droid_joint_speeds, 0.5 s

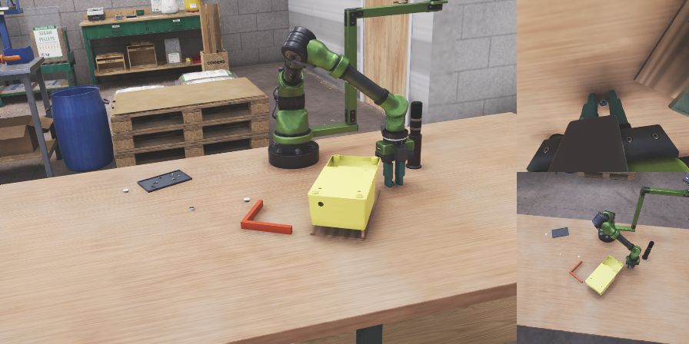R joints 15 49 62 117 -74 61 61, 307 208 12, 0 0 -100, 5 -100 0, 24. Camera 1510 -410 604, -91 17 -38, 21 97 -7

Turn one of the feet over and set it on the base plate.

[0.00, -0.01, -0.01, 0.01, -0.01, -0.01, 0.03, 0.82]
